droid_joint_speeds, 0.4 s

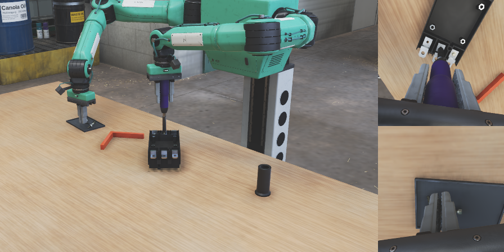R joints 94 59 -121 96 -91 62 -152, 566 -404 796, 0 0 -100, 16 -99 0, 4. L joints 97 17 -99 106 94 -82 148, 491 -17 957, 0 0 -100, 87 -50 0, 35. Torso joints 618. Camera 1588 1117 1479, -68 -63 -37, -68 73 1

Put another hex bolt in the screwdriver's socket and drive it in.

[0.03, 0.00, 0.04, 0.03, 0.04, 0.04, 0.09, 1.00, -0.01, 0.00, -0.01, 0.00, -0.01, 0.01, 0.00, 1.00, 0.000]
